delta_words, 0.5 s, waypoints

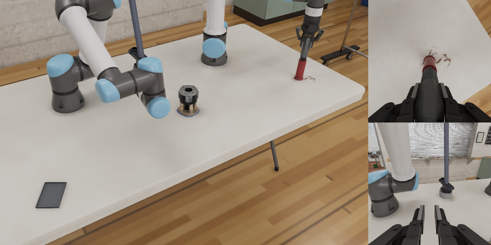R -172 744 1236, -35 17 92, 93 0 36, 17. L 613 786 1664, 0 100 -1, 99 -1 -15, 32. Camera 985, 1 61 79, 100 -1 0

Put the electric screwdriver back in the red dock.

R right 0 tipaway 0 L tipaway 0 open 28
